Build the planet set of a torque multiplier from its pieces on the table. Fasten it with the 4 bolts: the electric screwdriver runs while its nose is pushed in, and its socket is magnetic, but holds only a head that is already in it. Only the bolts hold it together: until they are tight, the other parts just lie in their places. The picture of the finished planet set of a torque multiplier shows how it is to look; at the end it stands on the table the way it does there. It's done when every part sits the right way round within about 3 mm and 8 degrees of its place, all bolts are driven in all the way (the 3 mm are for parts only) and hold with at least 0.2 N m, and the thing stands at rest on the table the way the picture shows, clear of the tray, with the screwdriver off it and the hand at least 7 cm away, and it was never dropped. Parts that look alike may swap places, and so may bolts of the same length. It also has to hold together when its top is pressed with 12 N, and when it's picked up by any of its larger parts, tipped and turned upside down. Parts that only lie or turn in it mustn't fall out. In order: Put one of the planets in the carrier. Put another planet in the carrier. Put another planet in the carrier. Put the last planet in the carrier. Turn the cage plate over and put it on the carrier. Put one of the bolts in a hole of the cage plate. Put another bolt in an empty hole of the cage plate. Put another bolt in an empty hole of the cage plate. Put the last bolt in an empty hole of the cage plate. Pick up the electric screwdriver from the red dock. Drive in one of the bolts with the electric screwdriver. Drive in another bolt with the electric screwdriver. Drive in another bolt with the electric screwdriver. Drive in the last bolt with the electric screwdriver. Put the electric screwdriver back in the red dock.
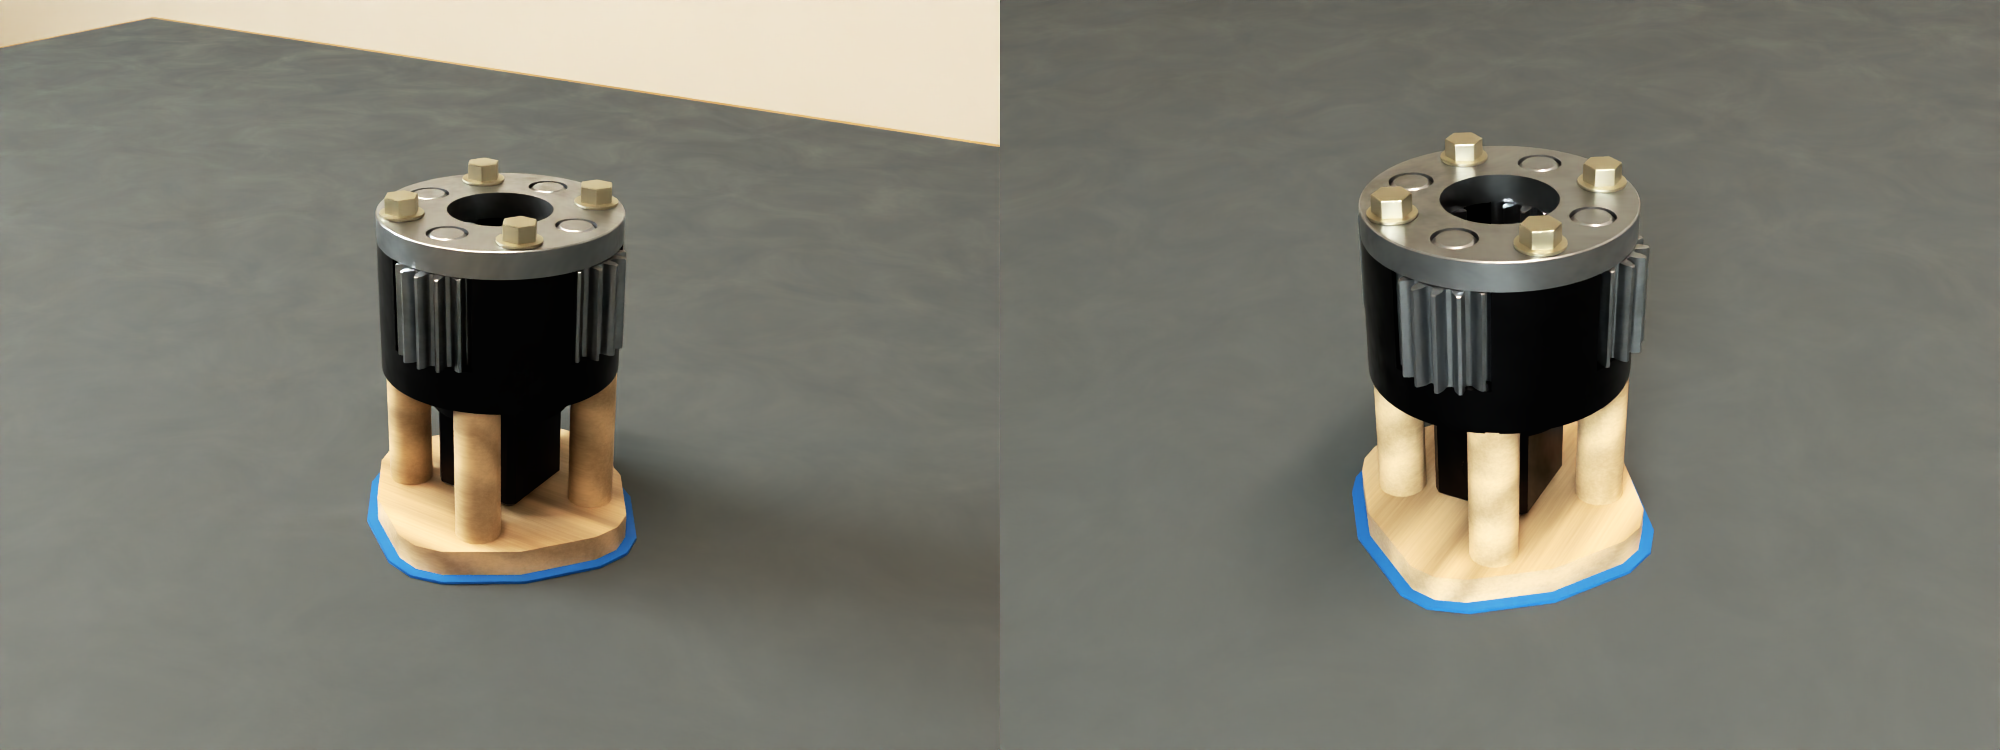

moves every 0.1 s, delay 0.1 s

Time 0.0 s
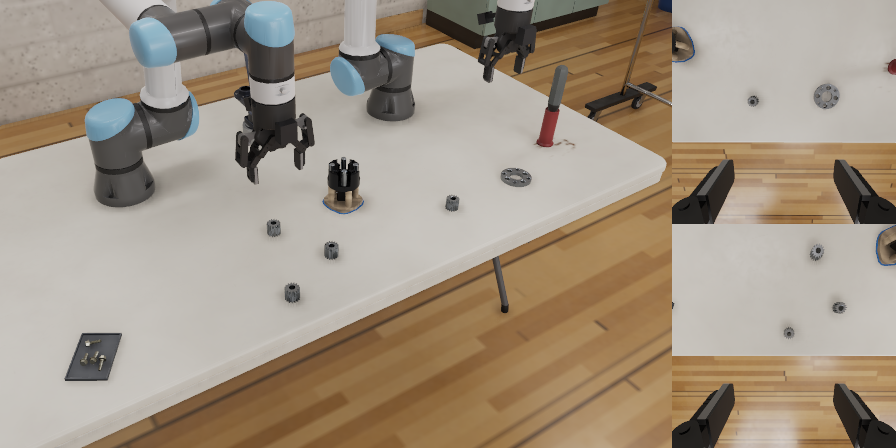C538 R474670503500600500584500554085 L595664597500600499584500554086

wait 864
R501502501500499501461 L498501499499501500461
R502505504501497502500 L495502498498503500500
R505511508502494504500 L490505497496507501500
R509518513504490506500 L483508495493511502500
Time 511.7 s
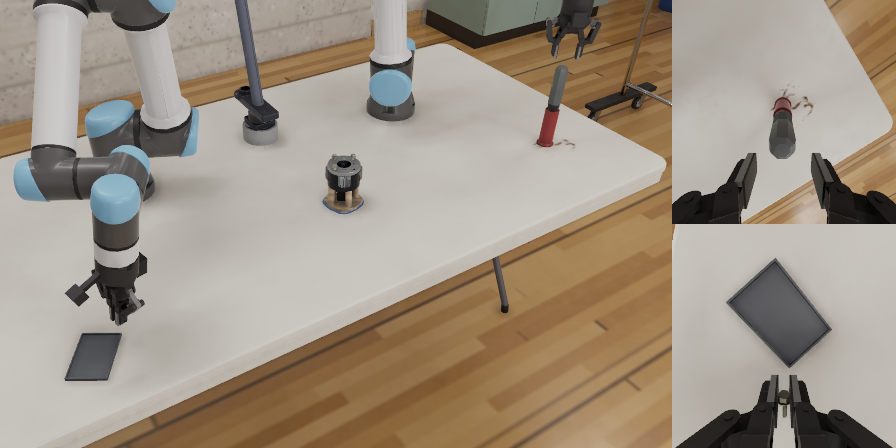C538 R403729475477597504429481568010 L652680666500600500600500492051

R539491537502516515500
R539490536503516515500
R539490537503517515500
R539491537503517515500
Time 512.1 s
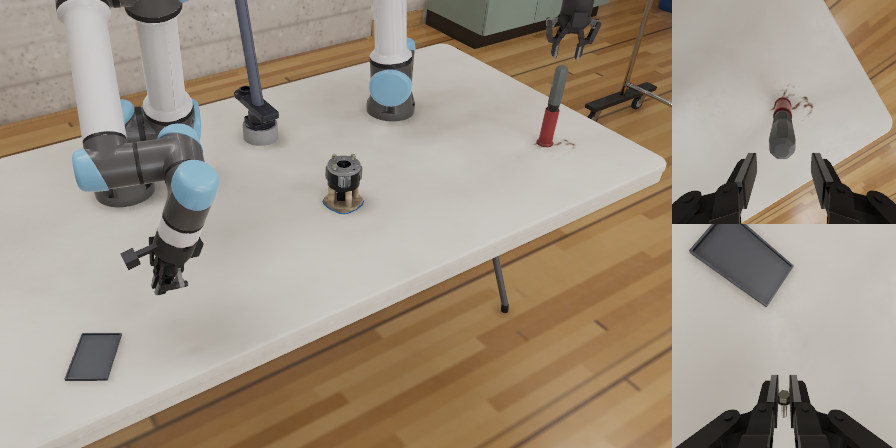C538 R419724491458590513453466582010 L652680666500600500600500492051

R540491537502516515500
R539491537502517515500
R539491538503517515500
R539491538503517514500
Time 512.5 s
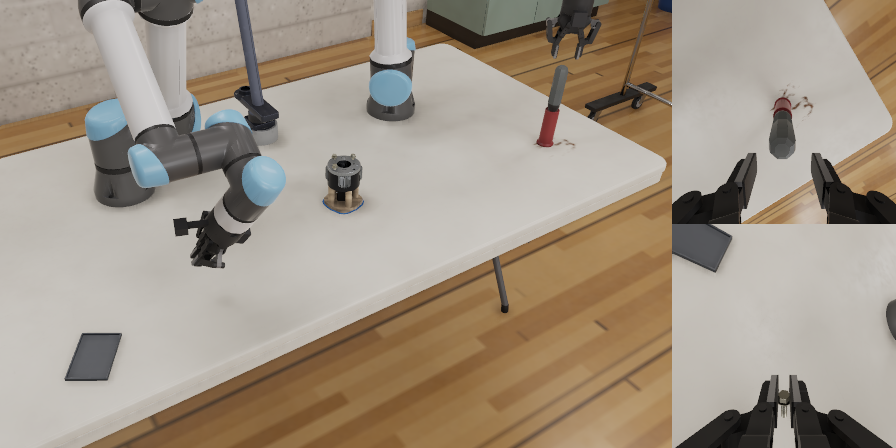C538 R436720508444579526483458589010 L652680666500600500600500492051

R540491538503517514500
R540491538503517515500
R540491538503517515500
R540491537503518515500
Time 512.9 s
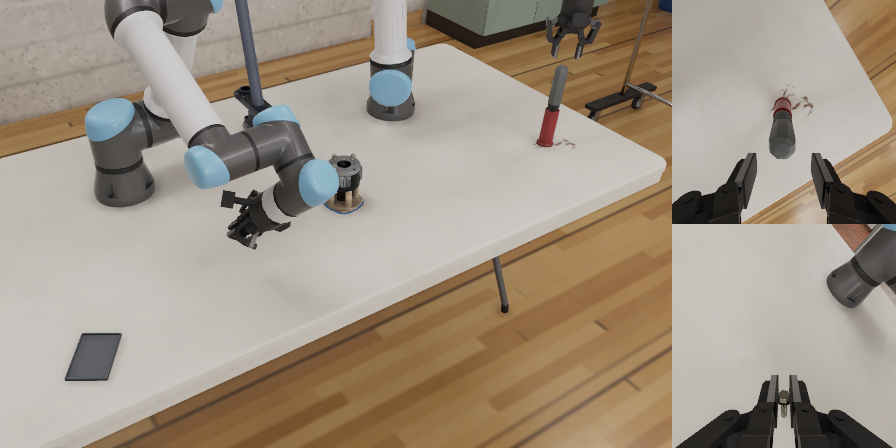C538 R453716525436565541513457589010 L652680666500600500600499492051

R541491537503518515500
R541490538503518515500
R540490538503517515500
R540491538503518515500
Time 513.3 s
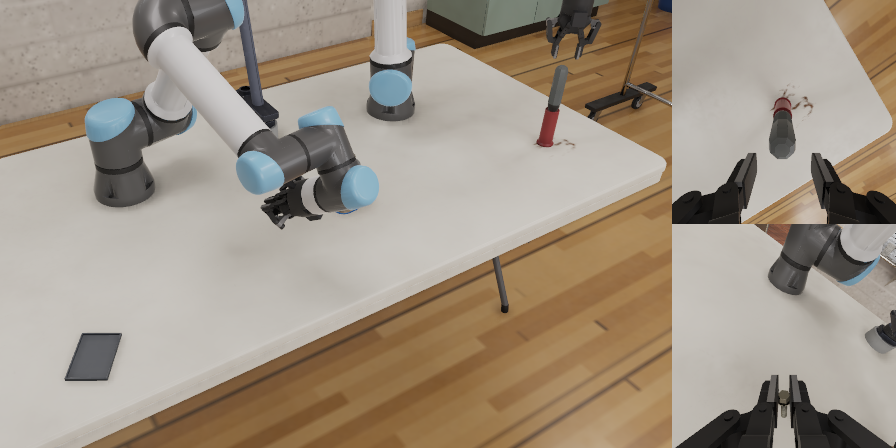C538 R470711542436550557543462582010 L652680666500600500600499492051

R541491538503518515500
R541491538503518515500
R541491538503518515500
R541491537503518515500
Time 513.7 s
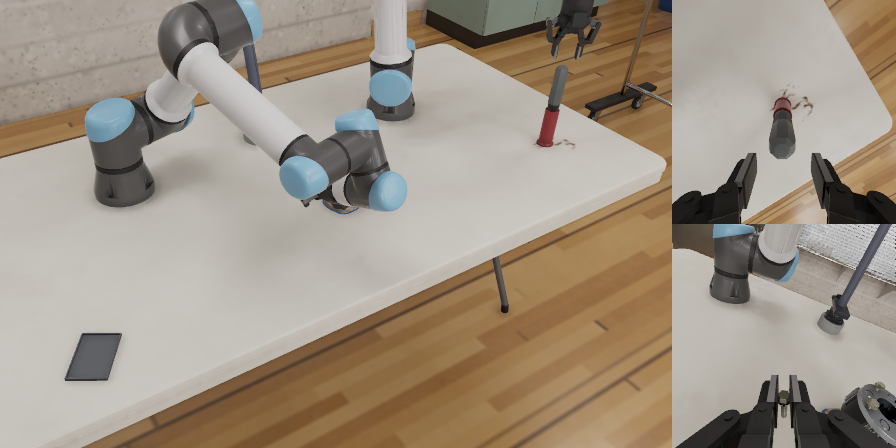C538 R487707559442536573569474567010 L652680666500600500600500492051

R541491537502518515500
R542491536502518515500
R541492535503517514500
R537497531503515513500
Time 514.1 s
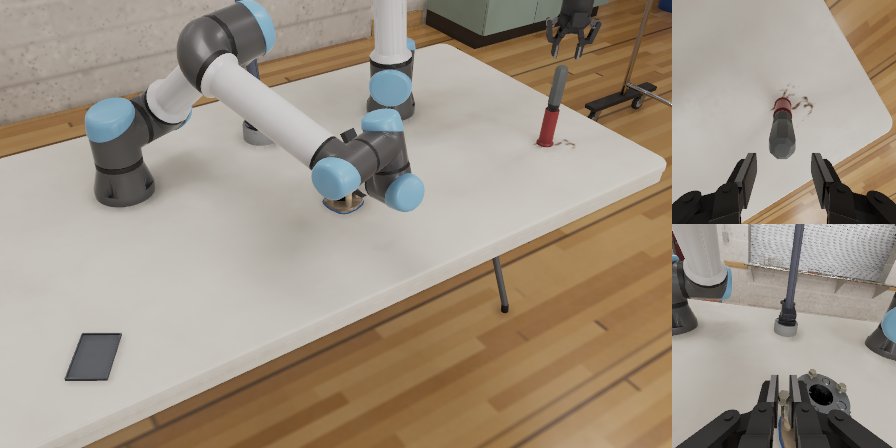C538 R504703575455523586587491548010 L652680666500600500600500492051

R529504524502513510500
R518509514501509506500
R508511506
R502508501
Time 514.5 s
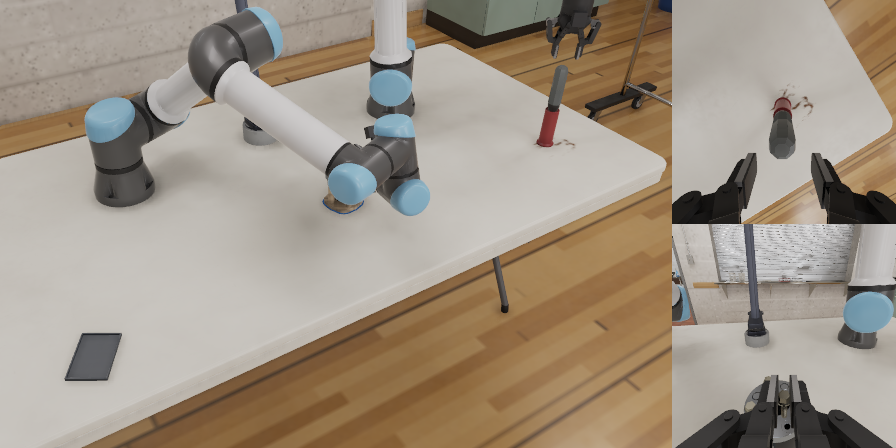C538 R512706583463518591593499537010 L652680666500600500600500492051

R501503500500501500500
hold
R500500500
hold
hold
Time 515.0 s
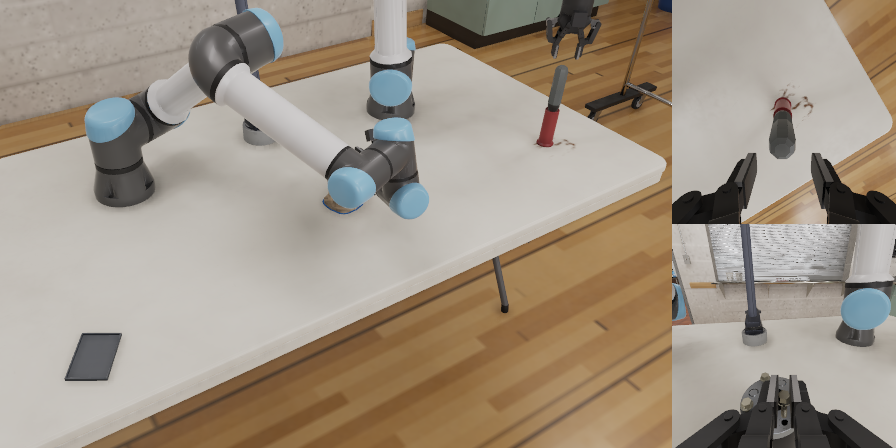C538 R512707583464518592593499537010 L652680666500600500600500492051

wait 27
R500501500
R500502500
R500504500501500501500
R501505501
R501505501
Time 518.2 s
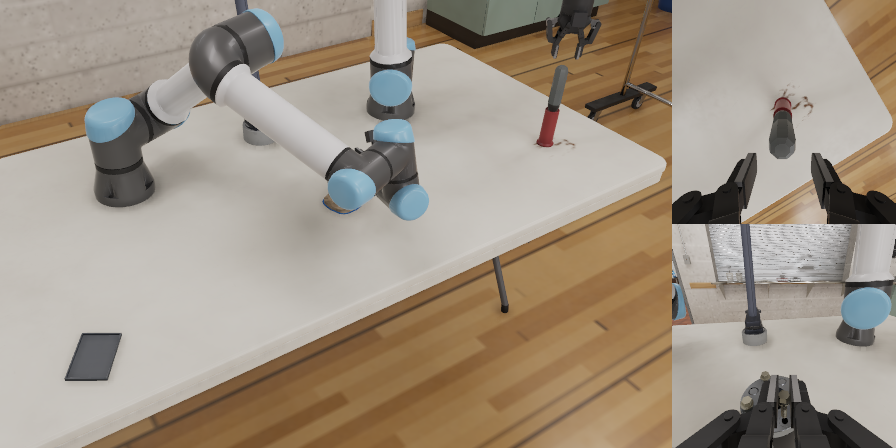C538 R512708583464517592593500536010 L652680666500600500600500492051

R500503500
hold
R500500500
hold
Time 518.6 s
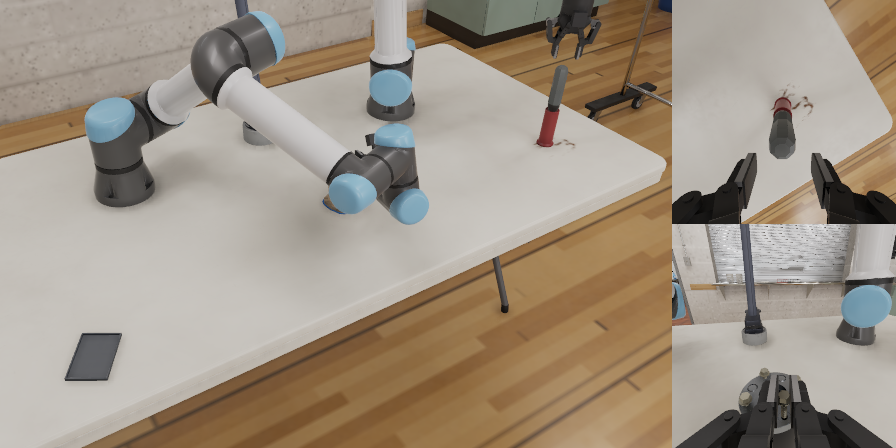C538 R512709583464517592593500537010 L652680666500600500600500492051

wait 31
R500500500501501500500
R500500500501502500500
R500502500501502500500
R500503500
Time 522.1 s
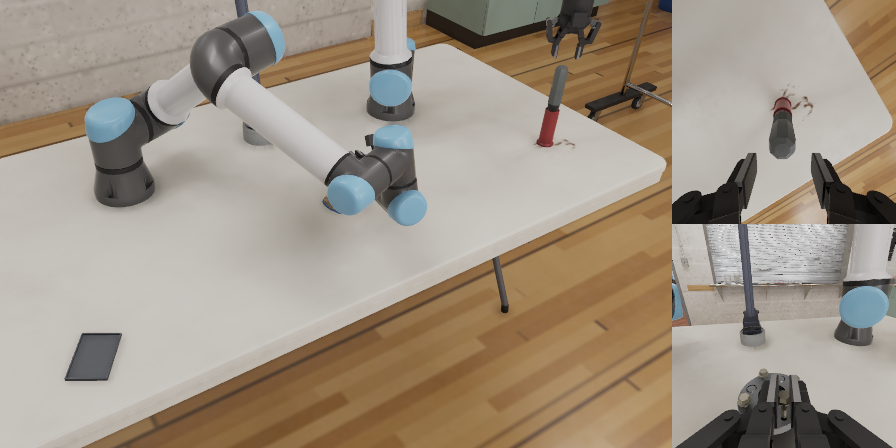C538 R512709583466516593594499535010 L652680666500600500600500492051

R500504500
R500505500
R500507500
R500506500499499500500
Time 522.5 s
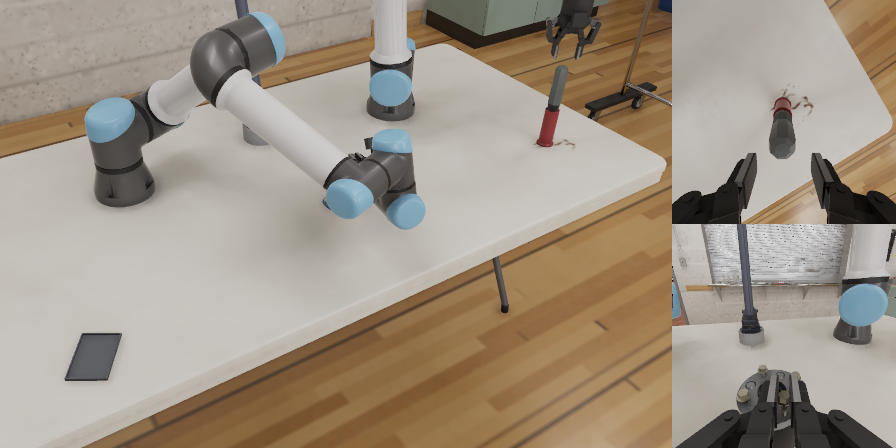C538 R512711583466516593594499534009 L652680666500600500600500492051

R500506500
R500505501499498500500
R500505500
R501504500
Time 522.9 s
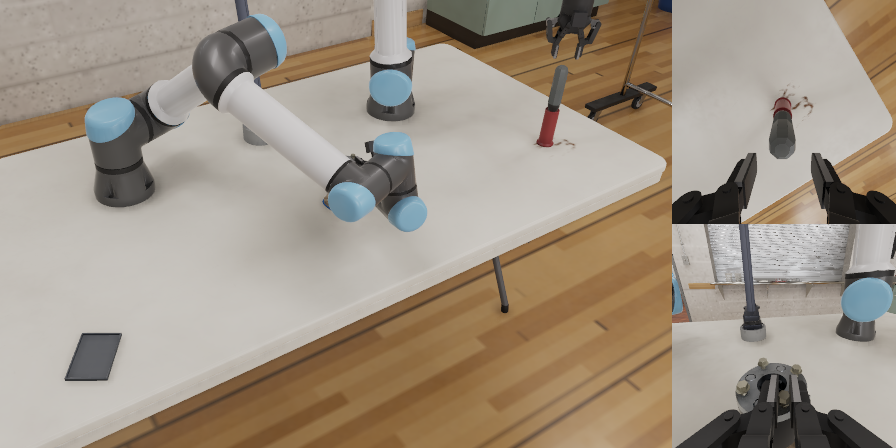C538 R512714583464517592593500537009 L652680666500600500600500492051

hold
R500500500
hold
hold
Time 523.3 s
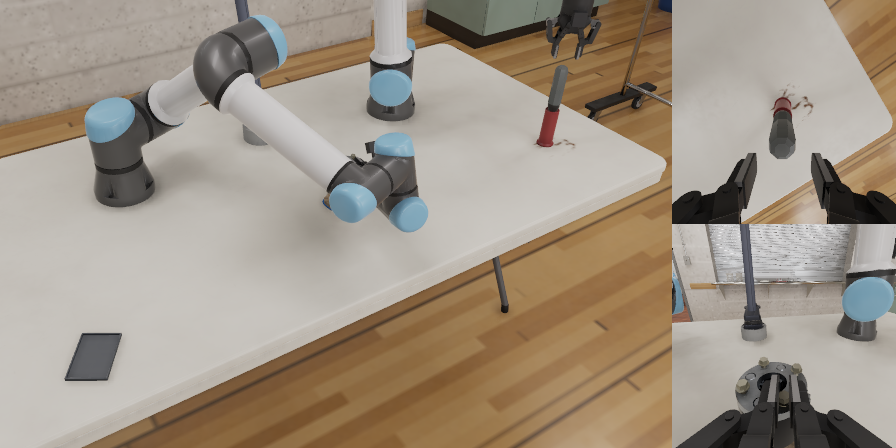C538 R512714583464517592593500536009 L652680666500600500600500492051

hold
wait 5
R500500500500500500514
R500500500500500500508
hold
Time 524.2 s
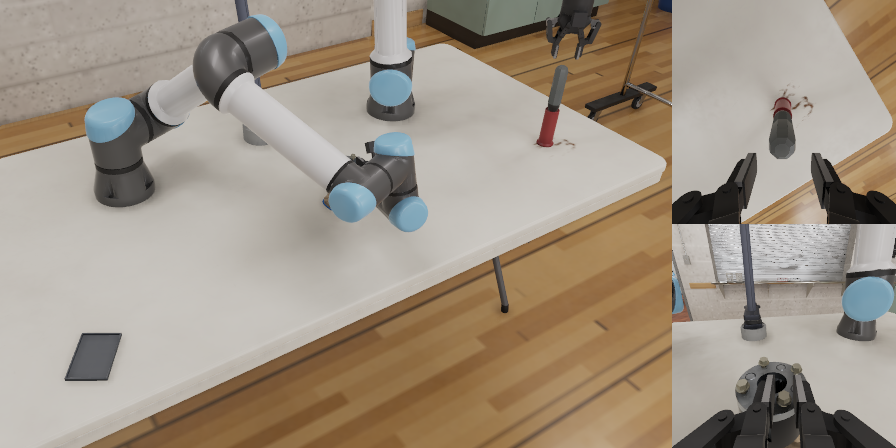C538 R512714583464517592593500536015 L652680666500600500600500492051

hold
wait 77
R500498500 L500501500
R500492500 L499505499
R498485499 L498511499
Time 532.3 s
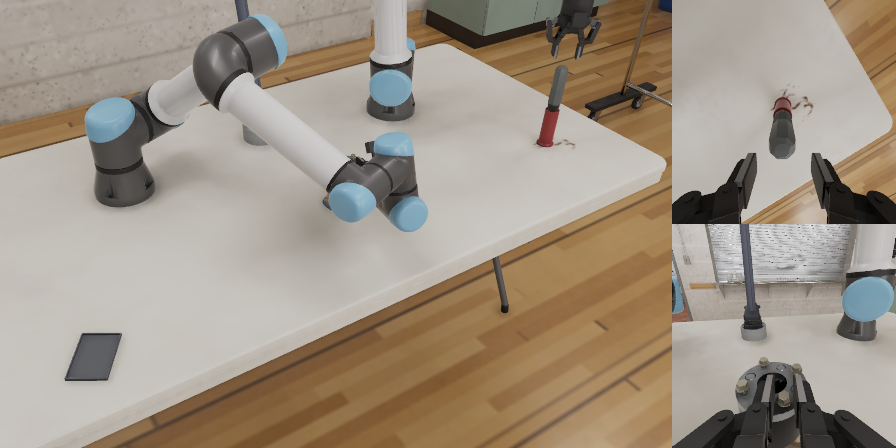C538 R512713583464517592593500536017 L652680666500600500600499492051

R492479497 L498520499500501500500
R483477493 L499526499
R470481489 L500529500
R461485485 L500527500
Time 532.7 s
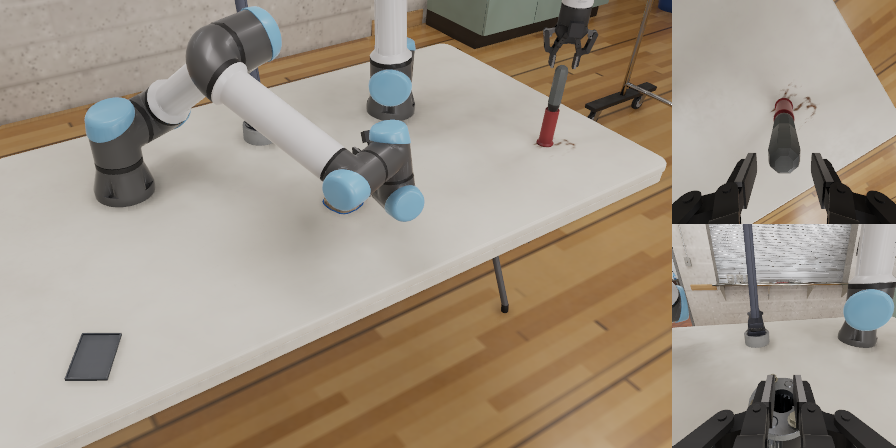C538 R507704581464517592593500536017 L652689665500600500600500491051

R457486484 L499524500
R456486483 L499519500
R456487483 L500513500
R456487482 L500508500
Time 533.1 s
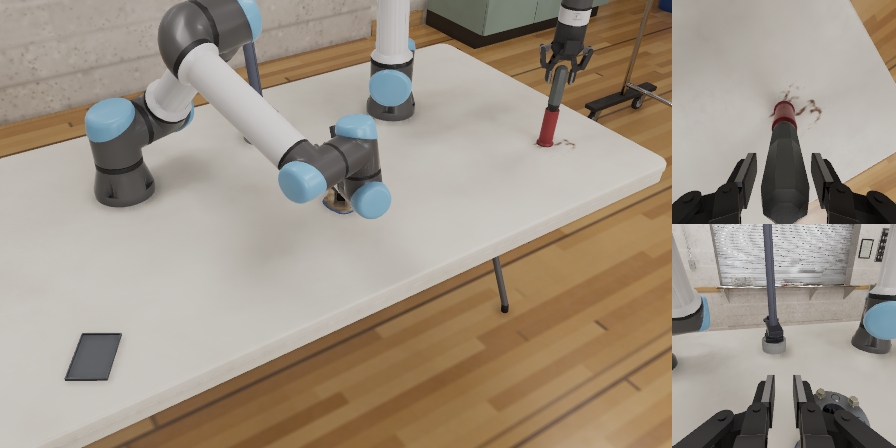C538 R488698573465516592593500536017 L651699665500600499600500491051

R456486482 L500503500500500500500
R456486483 L500501500500500500460
R457487484 L500500500500500500460
R460488485 L500500500500500500460
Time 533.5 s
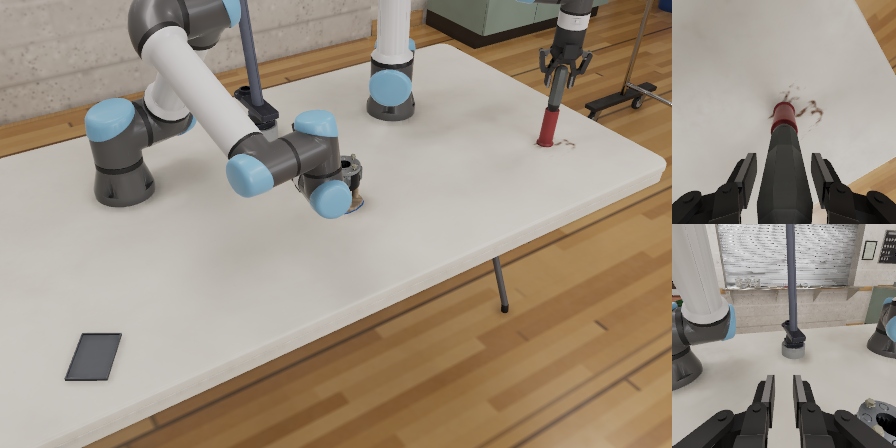C538 R469692565465517592593500535017 L651701665500600499600500491043

R467489488 L500500500500500500490
R475491490 L500500500500500500490
R484495493 L500500500500500500490
R490497496
